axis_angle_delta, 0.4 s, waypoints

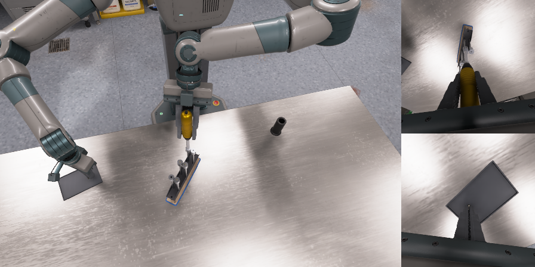R 499 -524 15, 0 0 -100, -59 -81 0, 2. L 557 -147 274, 39 -13 -91, 34 94 1, 33. Camera 922 -217 922, -48 15 -87, 25 97 3

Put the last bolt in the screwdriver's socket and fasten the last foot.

right position: 0.0 0.0 0.0; gripper: 0.0
left position: 0.2 0.2 -0.1; rotation: -0.96 -0.28 0.02 0.1; gripper: 0.0
